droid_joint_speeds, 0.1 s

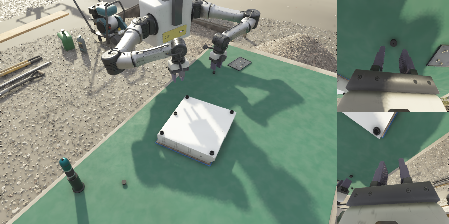R joints 87 60 -73 115 94 -103 75, 459 -300 156, 0 0 -100, -34 -94 0, 30. L joints 90 28 -95 117 88 -85 83, 423 54 57, 0 -3 -100, 9 100 -3, 36. Torso joints 157. Base. Camera 1185 -962 878, -55 45 -70, 64 77 -1

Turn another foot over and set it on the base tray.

[0.00, 0.00, 0.00, 0.00, 0.00, 0.00, 0.00, 0.68, -0.01, -0.03, -0.01, -0.02, -0.02, 0.00, 0.00, 0.61, 0.000, 0.000, 0.000, 0.00]
